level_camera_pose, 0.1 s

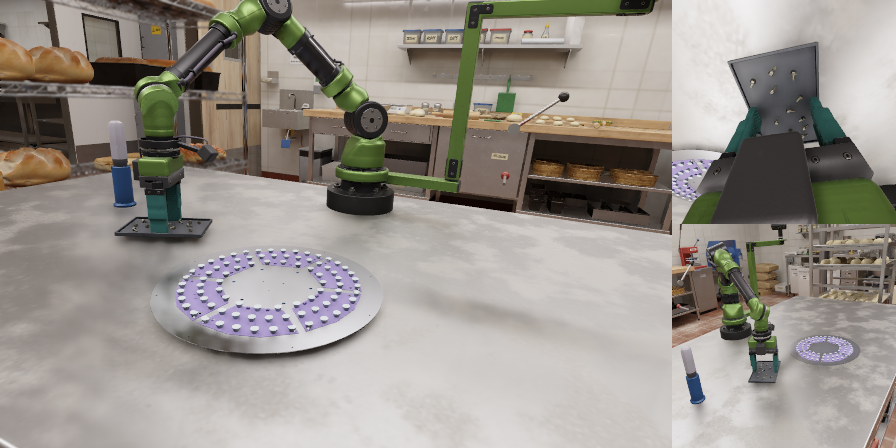R -305 236 711, 0 100 0, -8 0 100, 71. Camera 263, 2 30 95, 100 -5 0
R424559428500600500492500600071

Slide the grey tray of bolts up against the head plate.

R432558425500600500465500594076
